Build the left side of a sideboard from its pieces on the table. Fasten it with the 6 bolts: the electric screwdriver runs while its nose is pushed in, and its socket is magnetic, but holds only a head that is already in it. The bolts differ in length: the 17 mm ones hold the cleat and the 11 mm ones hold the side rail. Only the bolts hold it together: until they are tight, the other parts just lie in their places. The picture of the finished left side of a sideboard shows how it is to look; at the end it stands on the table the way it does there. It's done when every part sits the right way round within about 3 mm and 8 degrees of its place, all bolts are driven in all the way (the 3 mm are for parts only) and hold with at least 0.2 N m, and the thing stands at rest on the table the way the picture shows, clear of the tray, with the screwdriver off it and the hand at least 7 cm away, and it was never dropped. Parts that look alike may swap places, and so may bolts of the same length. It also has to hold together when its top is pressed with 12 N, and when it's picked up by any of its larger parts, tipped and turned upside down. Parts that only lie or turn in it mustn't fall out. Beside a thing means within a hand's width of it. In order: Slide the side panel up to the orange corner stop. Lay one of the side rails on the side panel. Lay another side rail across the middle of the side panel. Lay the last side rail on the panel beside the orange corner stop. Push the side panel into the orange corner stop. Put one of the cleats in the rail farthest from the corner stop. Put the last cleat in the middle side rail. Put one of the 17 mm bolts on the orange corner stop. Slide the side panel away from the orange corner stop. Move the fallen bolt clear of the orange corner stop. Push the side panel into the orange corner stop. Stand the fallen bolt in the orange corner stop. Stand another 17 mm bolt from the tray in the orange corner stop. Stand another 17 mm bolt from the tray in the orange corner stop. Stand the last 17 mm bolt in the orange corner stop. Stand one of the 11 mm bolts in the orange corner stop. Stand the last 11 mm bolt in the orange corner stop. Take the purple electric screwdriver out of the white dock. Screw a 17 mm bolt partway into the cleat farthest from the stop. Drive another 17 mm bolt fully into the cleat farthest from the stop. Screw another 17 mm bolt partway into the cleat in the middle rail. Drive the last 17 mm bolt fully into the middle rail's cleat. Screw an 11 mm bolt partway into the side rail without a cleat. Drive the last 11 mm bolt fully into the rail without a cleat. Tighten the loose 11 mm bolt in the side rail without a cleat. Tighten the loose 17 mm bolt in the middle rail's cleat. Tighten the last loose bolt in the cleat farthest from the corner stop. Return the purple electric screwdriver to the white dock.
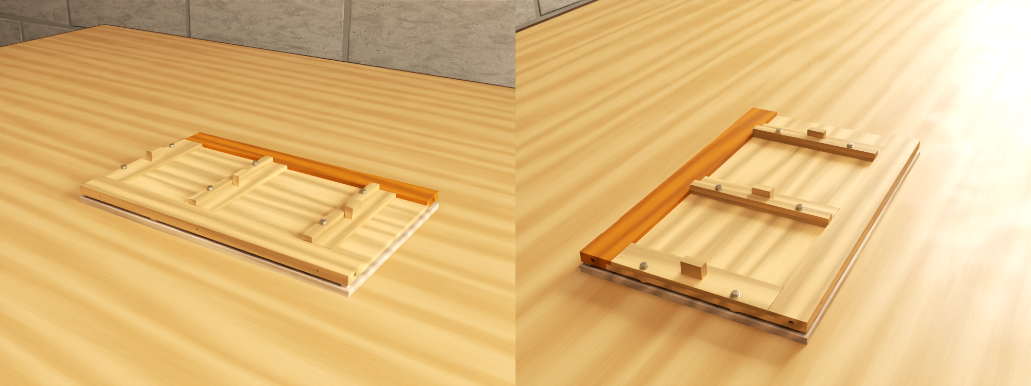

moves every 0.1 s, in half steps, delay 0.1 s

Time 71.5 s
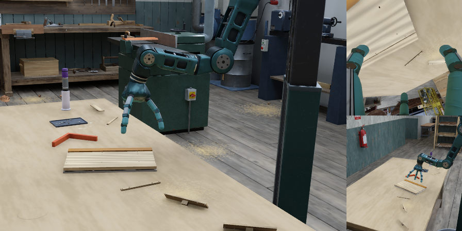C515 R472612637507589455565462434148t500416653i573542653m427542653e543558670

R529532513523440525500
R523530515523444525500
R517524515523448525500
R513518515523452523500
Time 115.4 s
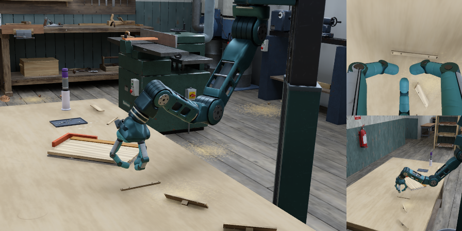C515 R475630585501600498599499514024t500479636i518510636m482510636e531595636

R587492440500470500500
R591494443500470500500
R594494449502470500500
R588494458502472500500
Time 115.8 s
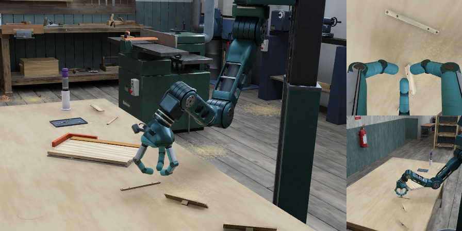C515 R494629572501600499593500535025t500479636i518511636m482510636e540597632

R580494462500476500500
R561496473500482500500
R539498484500488500500
R520498493500494500500
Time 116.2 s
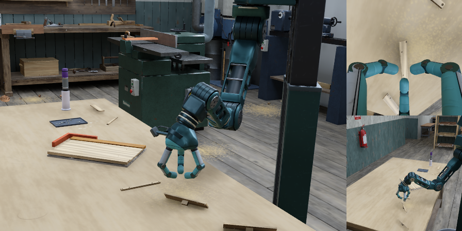C515 R509628565500600500587500550025t500479636i518511636m482510636e547598629

R508500498
hold
hold
hold
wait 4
